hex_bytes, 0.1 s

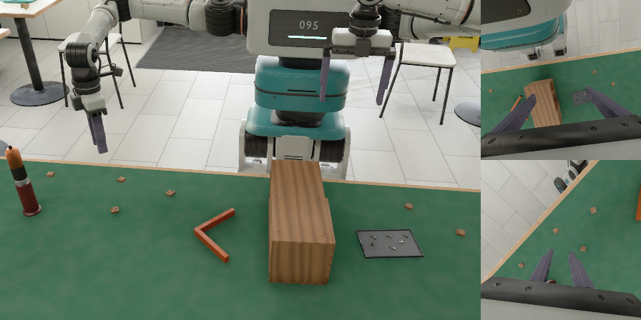R -381 651 1006, 1 100 1, 51 0 -86, 40. L 281 481 969, 0 100 0, 100 0 -10, 128. Base. Camera 813, 1 57 82, 100 -1 0

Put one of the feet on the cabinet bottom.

7527378607EC7F6899AFC800800800800800800000800800800
